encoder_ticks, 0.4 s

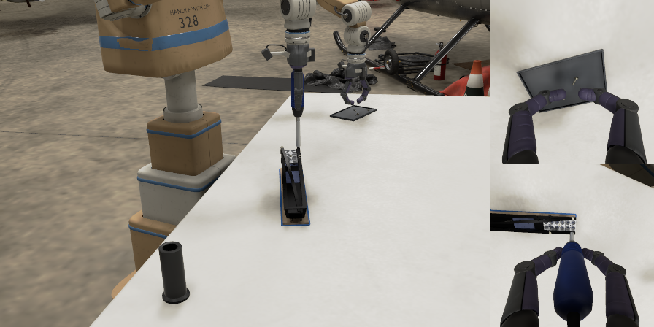R joints 108 3 -121 59 -73 31 28, 487 -164 188, -3 2 -100, -45 89 3, 25, tips 0 -21 146, 0 20 146. L joints 84 38 -109 63 -67 5 1, 453 388 30, 0 0 -100, 44 90 0, 17, tips 0 17 130, 0 -16 131. Torso joints 500. Base. Camera 1042 -1380 558, -47 80 -37, 87 49 -6
3278,2088,671,2720,1220,2403,2370,25,0,-21,146,0,20,146,3004,2476,813,2770,1286,2103,2065,17,0,17,130,0,-16,131,500,0,0,2048

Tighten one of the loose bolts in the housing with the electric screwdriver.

3280,2090,672,2723,1219,2402,2371,10,0,7,132,0,-19,123,3004,2476,814,2770,1287,2103,2065,17,0,17,130,0,-16,131,500,0,0,2048
